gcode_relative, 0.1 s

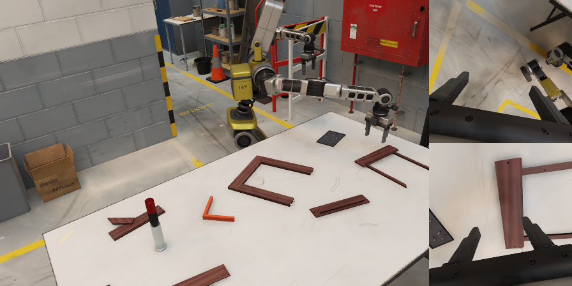R 506 -505 104, -4 5 -100, 54 -84 -6, 76. L 400 271 197, 0 0 -100, -71 -71 0, 110. Base. Camera -234 -1970 982, -1 87 -49, 99 -4 -11

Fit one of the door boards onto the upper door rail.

T1 G91 G1 X1.3 Y-6.0 Z-3.5 A0.0 B0.0 C-1.7 S76.0
